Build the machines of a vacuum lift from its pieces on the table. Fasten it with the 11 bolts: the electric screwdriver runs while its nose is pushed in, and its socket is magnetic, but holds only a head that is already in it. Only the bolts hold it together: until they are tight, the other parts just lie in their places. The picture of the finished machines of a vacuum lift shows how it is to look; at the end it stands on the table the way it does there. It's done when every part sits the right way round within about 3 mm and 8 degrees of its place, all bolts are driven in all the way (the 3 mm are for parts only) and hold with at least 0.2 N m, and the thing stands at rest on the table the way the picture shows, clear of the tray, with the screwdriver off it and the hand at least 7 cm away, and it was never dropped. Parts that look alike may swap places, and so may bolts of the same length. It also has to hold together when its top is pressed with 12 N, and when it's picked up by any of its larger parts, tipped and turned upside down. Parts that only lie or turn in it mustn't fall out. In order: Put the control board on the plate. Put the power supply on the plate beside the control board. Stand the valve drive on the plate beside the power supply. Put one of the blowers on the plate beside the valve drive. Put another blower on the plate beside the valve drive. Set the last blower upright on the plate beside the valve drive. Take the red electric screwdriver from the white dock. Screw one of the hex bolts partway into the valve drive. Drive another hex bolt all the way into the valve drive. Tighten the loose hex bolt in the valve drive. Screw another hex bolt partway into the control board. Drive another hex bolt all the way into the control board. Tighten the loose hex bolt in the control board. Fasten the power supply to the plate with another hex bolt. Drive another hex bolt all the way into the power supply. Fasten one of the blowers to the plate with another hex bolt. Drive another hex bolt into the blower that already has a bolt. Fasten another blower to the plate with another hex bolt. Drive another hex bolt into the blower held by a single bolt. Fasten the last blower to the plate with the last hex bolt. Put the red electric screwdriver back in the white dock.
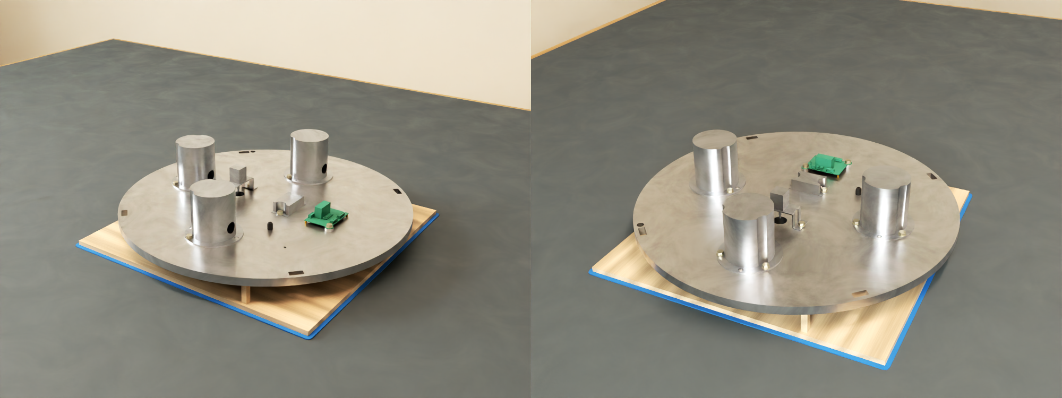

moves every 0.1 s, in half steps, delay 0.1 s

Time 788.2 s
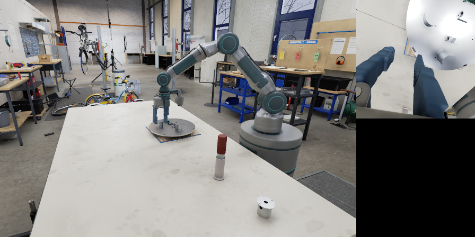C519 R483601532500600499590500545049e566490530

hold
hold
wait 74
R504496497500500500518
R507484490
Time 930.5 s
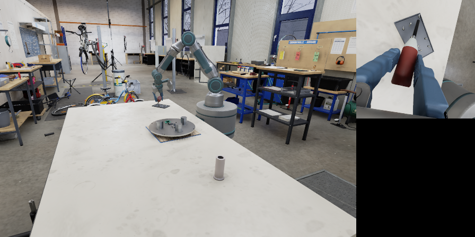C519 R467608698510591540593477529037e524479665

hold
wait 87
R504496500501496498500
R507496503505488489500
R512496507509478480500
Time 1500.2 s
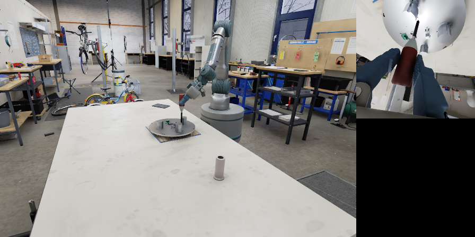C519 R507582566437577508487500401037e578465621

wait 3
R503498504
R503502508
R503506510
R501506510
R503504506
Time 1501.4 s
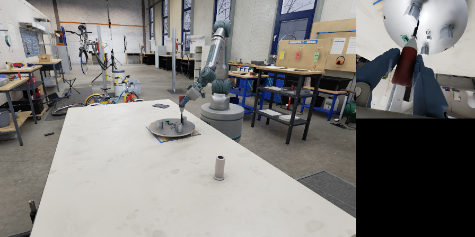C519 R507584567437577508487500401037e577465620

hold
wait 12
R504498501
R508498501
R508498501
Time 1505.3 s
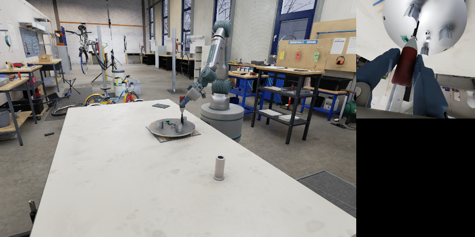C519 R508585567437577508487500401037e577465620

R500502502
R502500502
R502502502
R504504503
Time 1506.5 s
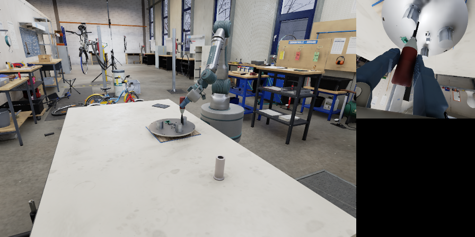C519 R508587567436577508487500401037e576466618

hold
hold
hold
hold
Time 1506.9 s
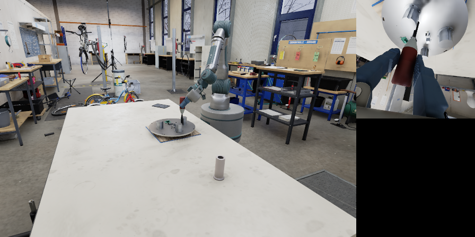C519 R508587567436577508487500401037e576466618

hold
hold
hold
hold
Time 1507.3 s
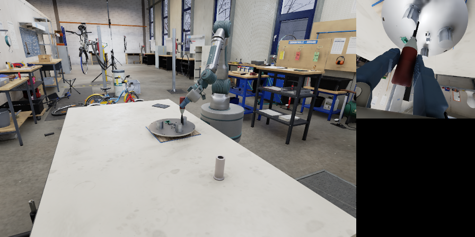C519 R508587567436577508487500401037e576466618

hold
hold
hold
hold
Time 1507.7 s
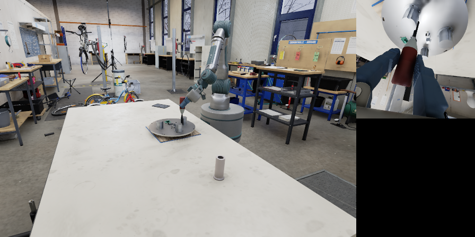C519 R508587567436577508487500401037e576466618

hold
hold
hold
hold
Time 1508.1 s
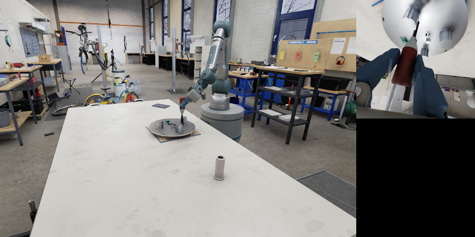C519 R508587567436577508487500401037e576466618

hold
hold
R501504504
hold
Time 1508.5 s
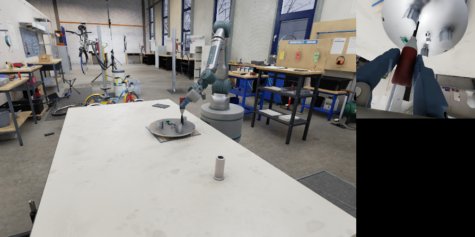C519 R508587567436577508487500401037e576466618

R502504502
R502504502
R502506502
hold
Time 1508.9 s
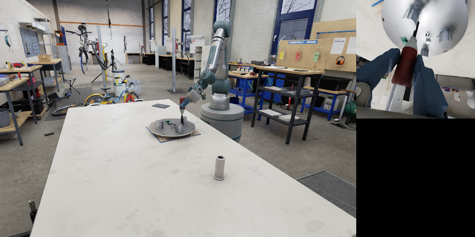C519 R508587567436577508487500401037e576466618

R500506504
hold
hold
hold
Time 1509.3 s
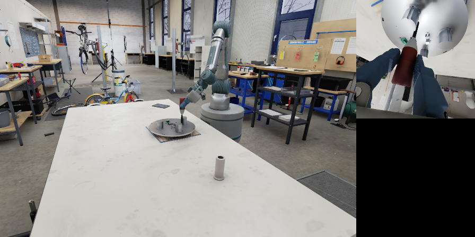C519 R508588567436577508488500401037e576466618

hold
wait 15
R502502504
R501496504
R501490504
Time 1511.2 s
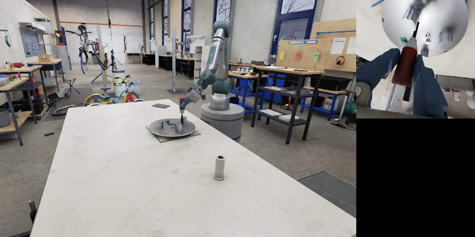C519 R508587567436577508487500401037e576466618

R500484504
R501476504
R500468502
R498470498
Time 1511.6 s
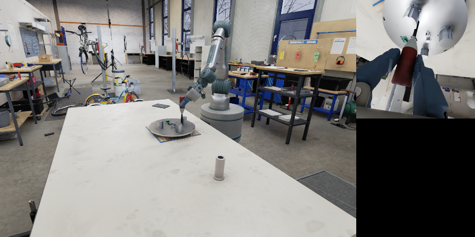C519 R508585567437577508487500401037e577465620

R498482498
hold
hold
hold
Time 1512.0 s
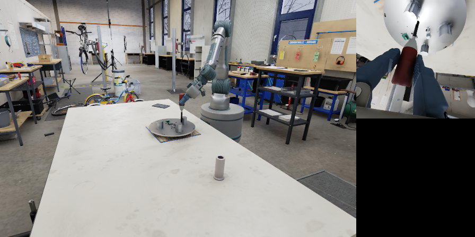C519 R507581567437577508487500401037e578465622

hold
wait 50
R492490499
R479484491
R452474486500502500500
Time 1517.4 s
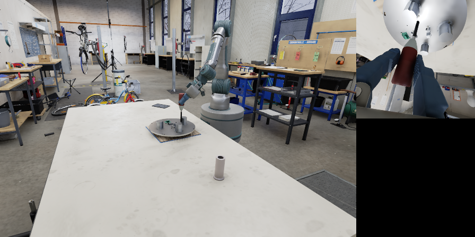C519 R506580566437577508487500401037e578465622

R423464482500504500500
R419466511500514500500
R436476560500526502500
R459486597501536504500
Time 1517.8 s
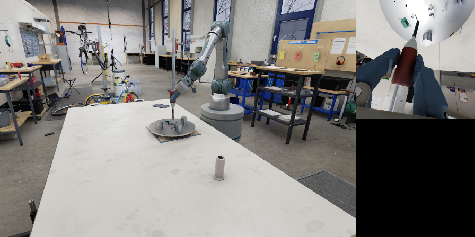C519 R491575566438578513480500402037e573466619

R472490614500540502500
R478494614501542502500
R477494615501542502500
R478494614503542501500
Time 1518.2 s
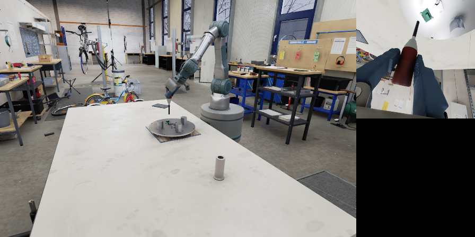C519 R484574589444577529453499412037e572465624

R479494613503542501500
R480494611501542502500
R481496612501540502500
R481494613501540501500
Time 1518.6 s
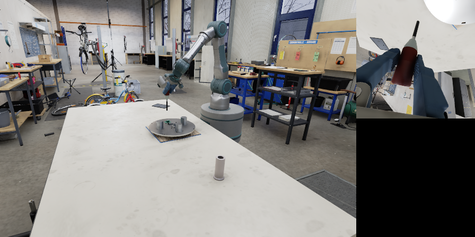C519 R478574613455577545429499430037e569465627

R480494612501542501500
R482492612503542500500
R484492612503542499500
R487494610502540501500
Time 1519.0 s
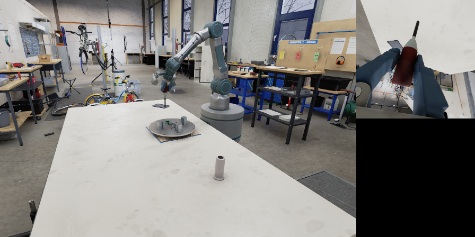C519 R473573637471578556411500455037e563466629

R487498606502540501500
R486498606502542501500
R483496608502542501500
R482496607502540500500
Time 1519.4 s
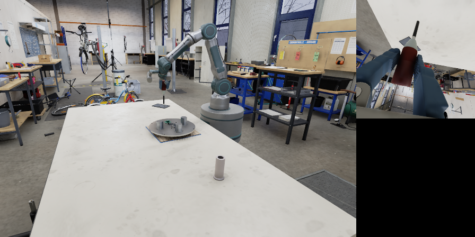C519 R470573660489578562401500483037e555468633

R479498604502540500500
R479498603504540500500
R478494605504540500500
R482494604502540502500
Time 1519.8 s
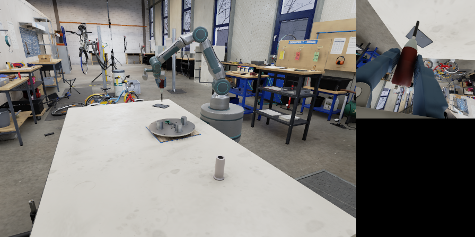C519 R465574682509577563401500513037e542473639

R488498606502540502500
R489504604502540501500
R485514598502538499500
R486538574502528499500
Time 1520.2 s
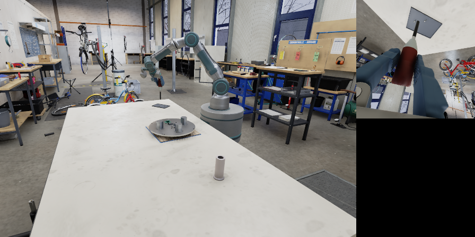C519 R461575705526578557409500542037e529481650

R491572536503514501500
R498576508
R499556498
R501530497
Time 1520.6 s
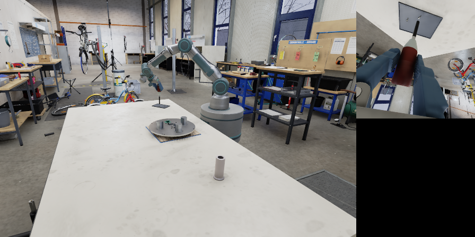C519 R459590713532577555414499551037e518492657

hold
hold
hold
hold
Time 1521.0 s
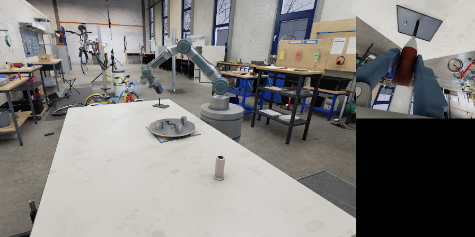C519 R459592713532577555414499551037e517493657

R502496499499500498500
hold
hold
hold
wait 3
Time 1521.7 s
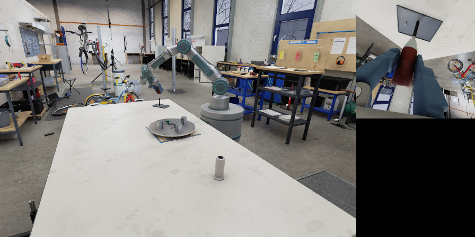C519 R458592713532577555414500551037e517493657

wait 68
R504500500
R504504500
R503506501
R500502500
R495500503500504500500
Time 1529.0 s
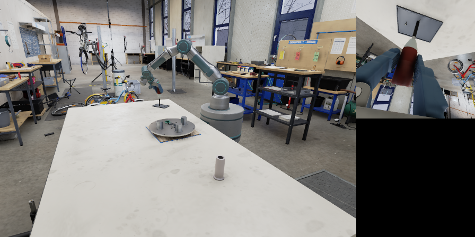C519 R459593713532577555414500551037e516494658

R488498507500508500500
R480500510500514500500
R474500514501516502500
R472500516501518502500
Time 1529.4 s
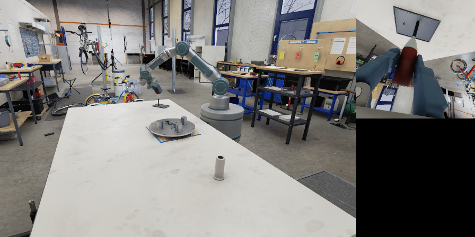C519 R455594715537577552418501557037e511500660

R473502517501518502500
R472502516501516502500
R473502515501516502500
R478502508501512502500
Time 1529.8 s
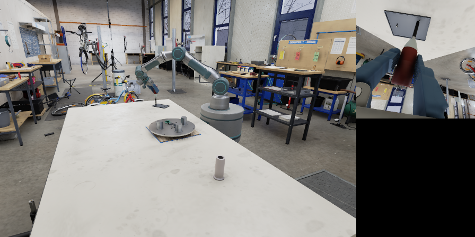C519 R449594718543577547425501566037e506507663

R484500507503508503500
R489498503503504503500
R492496500
R500492500499502504500
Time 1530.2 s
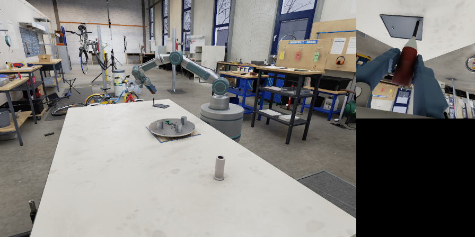C519 R445594720546577545430500572037e502514665

R510486501496504507500
R531488514486514520500
R549496524476526532500
R560504528469532539500
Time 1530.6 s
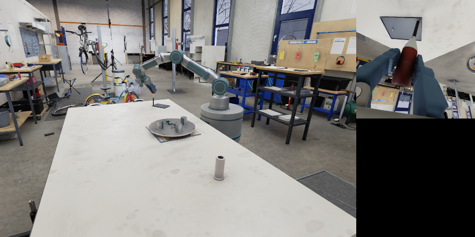C519 R447593721542582539434498575037e505510667

R560512526468534541500
R560518522469534542500
R559522519468534542500
R558528514467532542500
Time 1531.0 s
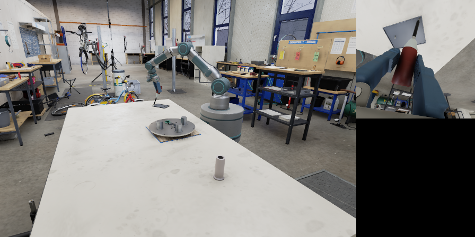C519 R459596727521597511454500589037e522496676

R556534507468532543500
R553540501469534544500
R548542494468532543500
R539536493473526535500
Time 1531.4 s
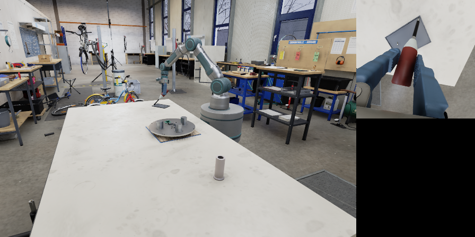C519 R471605729489598486476511596037e537488685

R530528493480520525500
R517514492489512513500
R508502495496504506500
R502496498
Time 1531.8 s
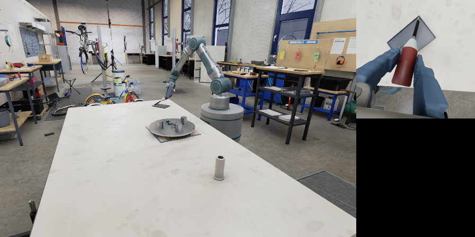C519 R477612727467591475488522597037e543488690

hold
hold
hold
hold
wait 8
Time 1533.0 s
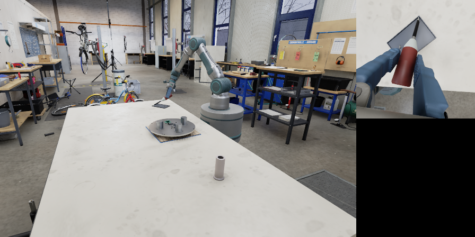C519 R477612727467591475488522597037e543488690

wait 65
R500496498
R496498496
R492500494
R490500496
R494498498
